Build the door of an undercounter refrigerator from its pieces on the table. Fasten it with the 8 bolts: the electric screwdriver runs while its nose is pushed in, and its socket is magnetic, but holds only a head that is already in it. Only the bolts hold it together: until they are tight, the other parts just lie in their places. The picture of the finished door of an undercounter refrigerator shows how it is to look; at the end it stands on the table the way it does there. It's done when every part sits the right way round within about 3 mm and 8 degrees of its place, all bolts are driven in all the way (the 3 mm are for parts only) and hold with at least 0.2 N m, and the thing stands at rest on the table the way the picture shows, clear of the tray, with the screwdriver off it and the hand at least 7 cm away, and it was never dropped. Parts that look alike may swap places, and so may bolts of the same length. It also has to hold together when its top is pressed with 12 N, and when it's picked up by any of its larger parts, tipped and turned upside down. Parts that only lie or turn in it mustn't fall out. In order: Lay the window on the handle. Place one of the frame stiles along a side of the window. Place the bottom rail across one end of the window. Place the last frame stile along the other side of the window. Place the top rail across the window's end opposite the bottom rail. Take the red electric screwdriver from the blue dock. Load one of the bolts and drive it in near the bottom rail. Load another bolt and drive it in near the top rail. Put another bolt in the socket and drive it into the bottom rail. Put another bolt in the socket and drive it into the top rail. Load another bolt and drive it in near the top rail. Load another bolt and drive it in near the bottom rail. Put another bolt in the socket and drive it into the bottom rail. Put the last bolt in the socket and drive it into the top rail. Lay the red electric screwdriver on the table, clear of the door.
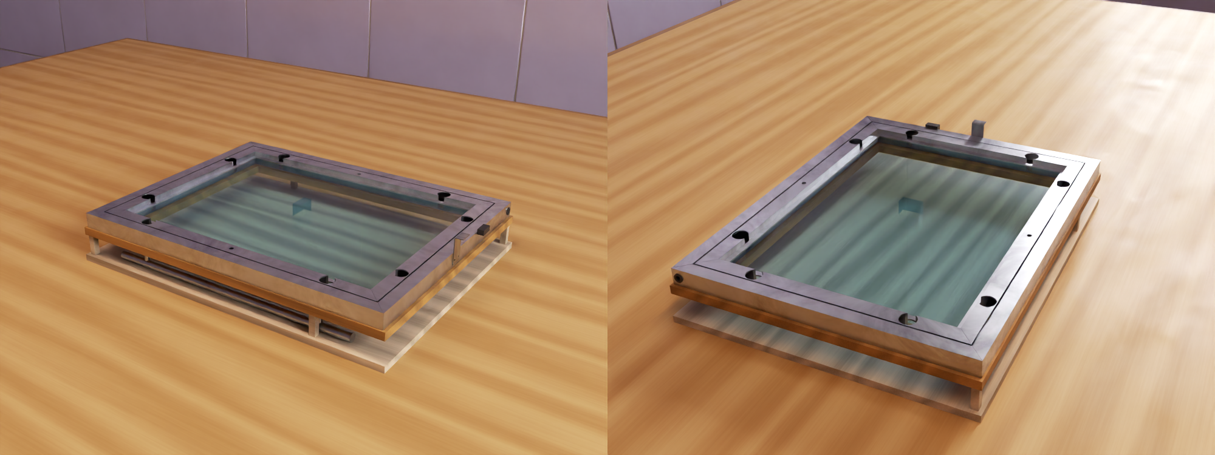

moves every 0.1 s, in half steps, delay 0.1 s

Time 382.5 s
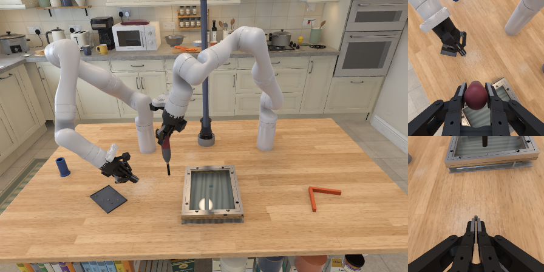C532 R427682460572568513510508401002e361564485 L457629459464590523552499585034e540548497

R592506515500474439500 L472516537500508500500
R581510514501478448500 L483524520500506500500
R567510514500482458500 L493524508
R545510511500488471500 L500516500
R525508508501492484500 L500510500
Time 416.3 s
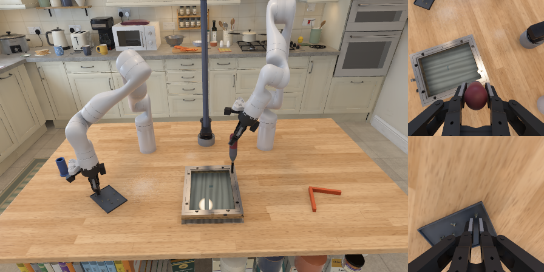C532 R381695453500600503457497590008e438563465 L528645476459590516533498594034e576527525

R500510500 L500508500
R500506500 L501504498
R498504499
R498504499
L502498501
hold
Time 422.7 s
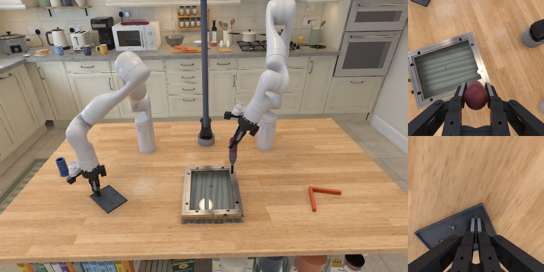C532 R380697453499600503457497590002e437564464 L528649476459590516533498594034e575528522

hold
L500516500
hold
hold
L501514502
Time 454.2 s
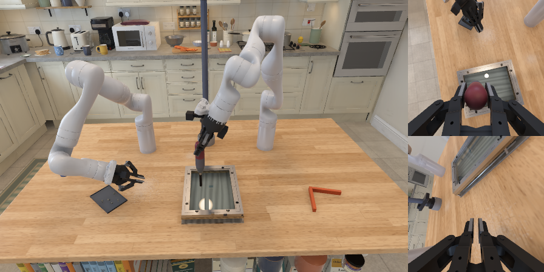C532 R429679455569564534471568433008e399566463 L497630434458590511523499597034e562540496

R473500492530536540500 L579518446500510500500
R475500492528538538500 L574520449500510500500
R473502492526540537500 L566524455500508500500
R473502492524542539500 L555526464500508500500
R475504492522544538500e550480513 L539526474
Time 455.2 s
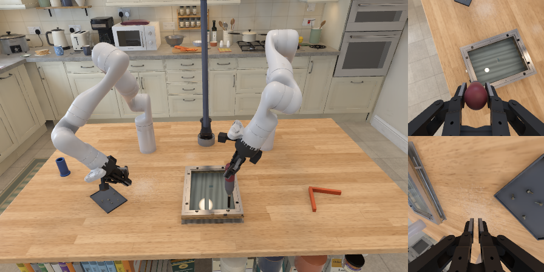C532 R415681451542588523409540514008e421556469 L519641419460590516533498594034e568548481

R473504492514552531500
R475504492512552531500
R473506494510554530500 L500498500
R473504492508554530500
R473506492506554529500e552502507
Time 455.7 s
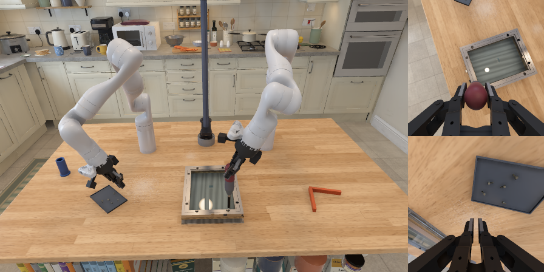C532 R407682449526595516421512560008e433554472 L519641420460590516533498594034e568548482

R473506492503556526500
R473508494501558525500
R471506493501560525500e553510505
R475508492499558525500
R475512492497552522500
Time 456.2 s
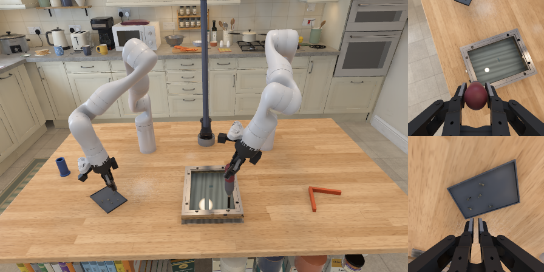C532 R400684447510599507462497592008e446556474 L519641420460590516533498594034e568548481

R479516494497546518500
R483520495496536513500
R488522498497524510500
R492518498498514506500e516520488
R498516499
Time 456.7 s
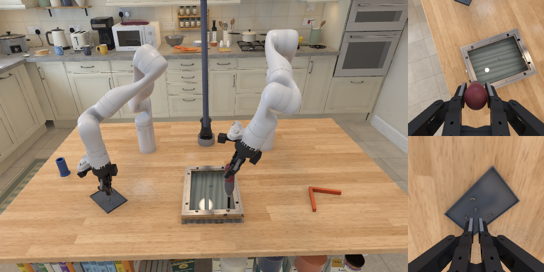C532 R396689446501600503491497600008e453562472 L519641420460590516533498594034e568548481

R502510501
hold
hold
hold
hold
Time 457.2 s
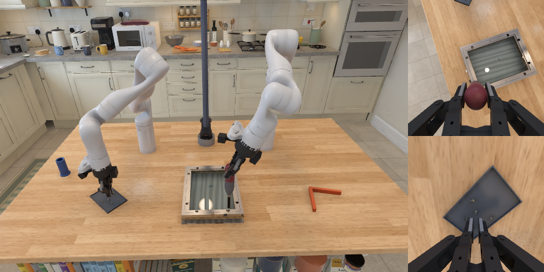C532 R396690446500600503491497600008e453563471 L519641420460590516533498594034e568548482

hold
hold
hold
hold
hold
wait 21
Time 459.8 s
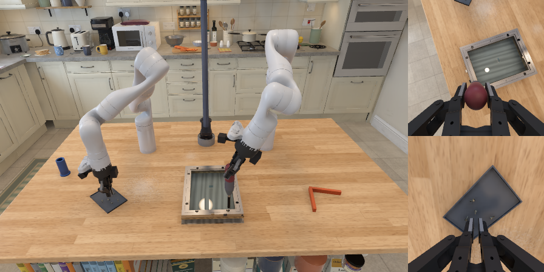C532 R396690446501600503491497600008e453562471 L519641420460590516533498594034e568548481

hold
hold
hold
hold
hold
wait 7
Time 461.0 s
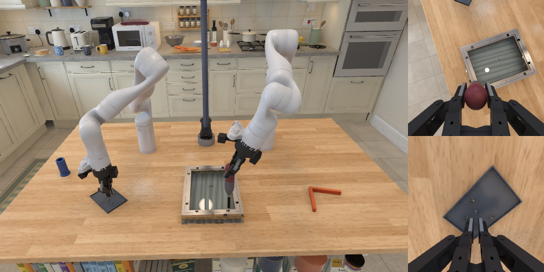C532 R396690446501600503491497600008e453562471 L519641420460590516533498594034e568548481

hold
hold
hold
hold
hold
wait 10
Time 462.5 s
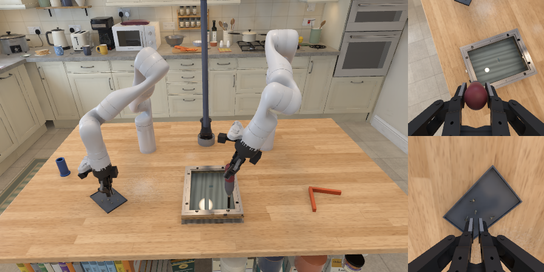C532 R396690446501600503491497600008e453562471 L519641420460590516533498594034e568548481

hold
hold
hold
hold
hold
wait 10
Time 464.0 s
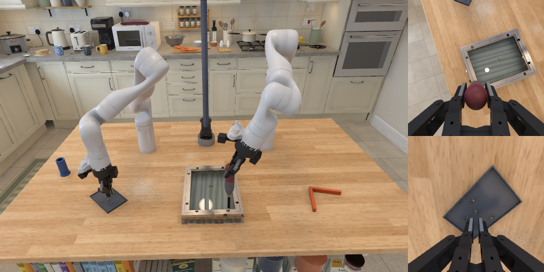C532 R396690446501600503491497600008e453562471 L519641420460590516533498594034e568548481

hold
hold
hold
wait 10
R500506500 L500500500
R500512500 L500504500
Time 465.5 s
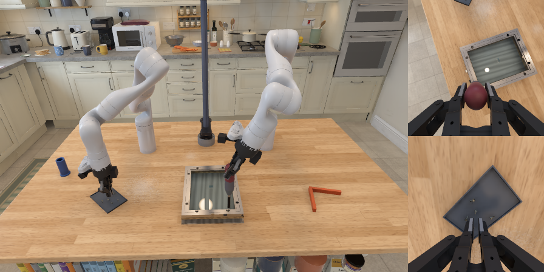C532 R396690446501600503491497600008e453563471 L519641420460590516533498594034e568548481

R499518502 L500510500
R500520500 L498514499
R500520500 L498512499
R501516498 L498510499
R500512500 L501508498
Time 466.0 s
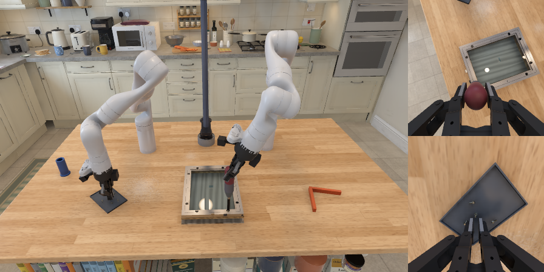C532 R396695446501600503491497600008e452565468 L519644420460590516533498594034e568549481

R500508500 L500508500
R500506500 L500504500
R501506498
hold
R500504500
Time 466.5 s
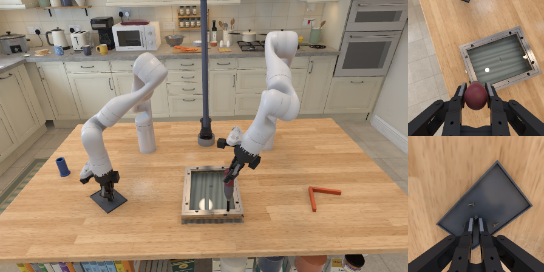C532 R396697446501600503491497600008e452566467 L519646419460590516533498594034e568549480

hold
hold
R500504500499500502495
hold
R500504500500500500500
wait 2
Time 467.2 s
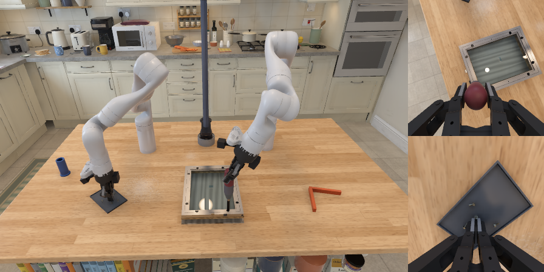C532 R396697446500600503491497600002e452566468 L519646419460590516533498594034e568549480

hold
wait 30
L500500500
L500504500
L500510500
L500512500
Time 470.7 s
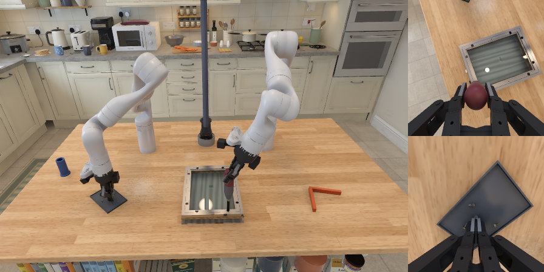C532 R396697446500600503491497600002e452566468 L518647419460590516533498594034e568550480

L500514500
L500516500
L502520501
L502520501
L502520501
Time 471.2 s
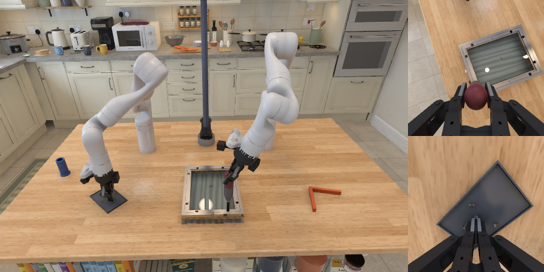C532 R396697446500600503491497600002e452566468 L518649419460590516533498594034e568550479

hold
L500522500
hold
hold
L502522501498500501500
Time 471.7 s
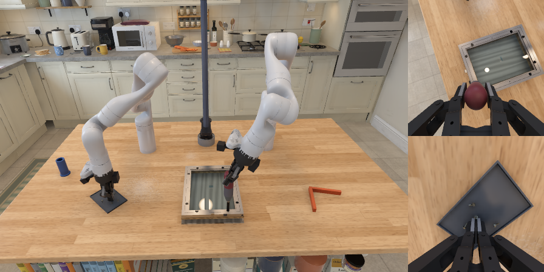C532 R396697446500600503491497600002e452566468 L518649419460590516533498594034e567551479

hold
hold
L502522501
hold
hold
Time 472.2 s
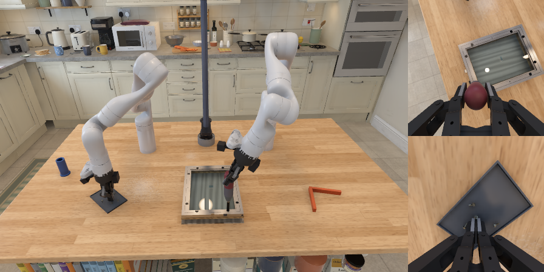C532 R396697446500600503491497600002e452566468 L519649419460590516533498594034e568550479

hold
hold
L500522500
hold
L500522500
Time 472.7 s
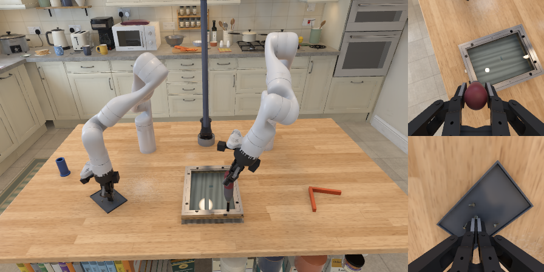C532 R396697446500600503491497600002e452566468 L519649419460590516533498594034e568550479

hold
hold
L502522501
hold
hold
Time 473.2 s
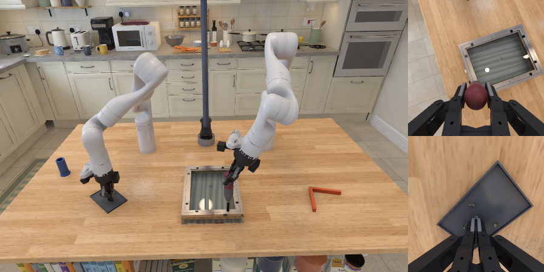C532 R396697446500600503491497600002e452566468 L519649420460590516533498594034e568550479

L500522500
hold
L500522500
hold
hold
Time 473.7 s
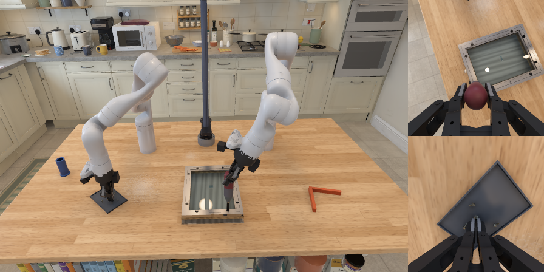C532 R396697446500600503491497600002e452566468 L518649419460590516533498594034e568550479

L502524501
L502524501
L500522500
hold
hold
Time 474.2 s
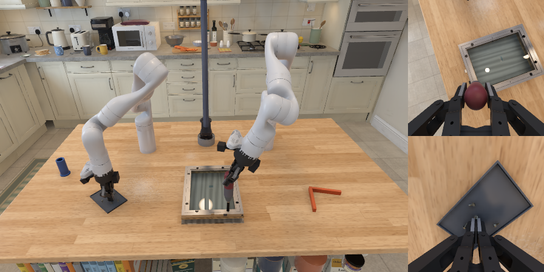C532 R396697446500600503491497600002e452566468 L519649419459590516533498594034e568550479

hold
hold
hold
hold
hold
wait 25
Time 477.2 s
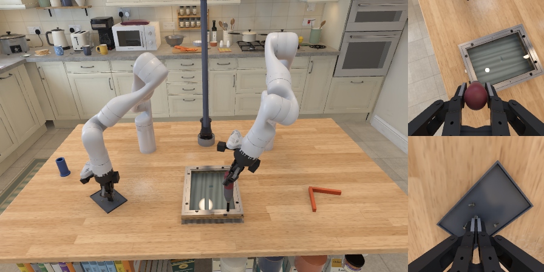C532 R396697446500600503491497600002e452566468 L519649419459590516533498594034e568550479

hold
hold
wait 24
R500502500 L502520501
R500494500 L502514501
R500484500 L500502500
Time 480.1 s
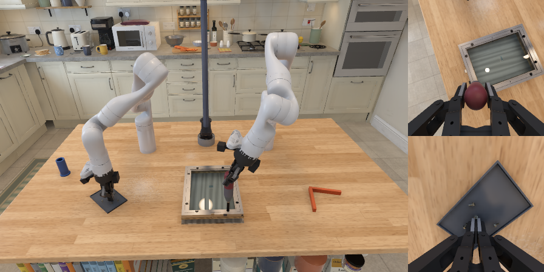C532 R396697446500600503491497600002e452566468 L519649419459590516533499594034e568550479

R502470501501496498500 L500484500
R506462502501492496500 L494466505
R510458503502482494500 L484448512500502500500
R515462505505472491500e488476519 L466434521500504500500
R521472506506458487500 L448448534500506500500
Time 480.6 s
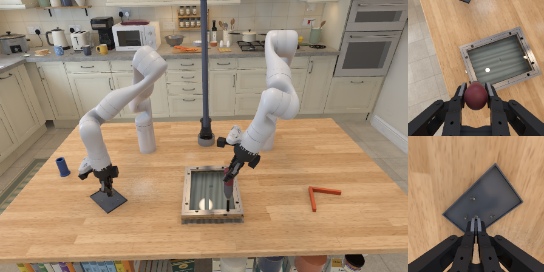C532 R398688446503600504482497598002e451559473 L516641421459590516534499594034e567547483

R525482508507448483500 L437460544500508500500
R529490509506442479500 L426466553500510500500
R530494511505440476500e457494491 L420474557500510500500
R532494512504440474500 L418478559500510500500
R533494510502440473500 L416478558500510500500
